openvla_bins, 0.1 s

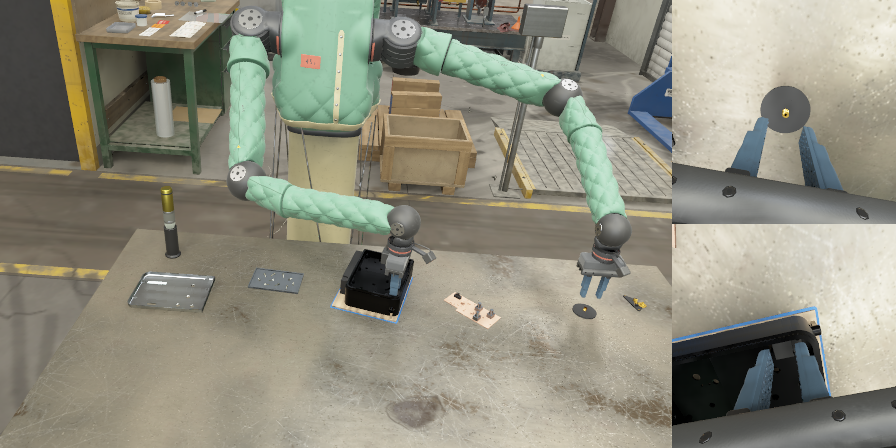R 162 174 1600, -5 85 52, -31 48 -82, 24. L 723 195 1653, -6 86 51, -100 -7 1, 34. Base. Camera 1041, 5 -86 -51

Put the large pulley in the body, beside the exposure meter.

128 123 126 128 128 128 56 128 128 128 128 128 128 78 128 128 128
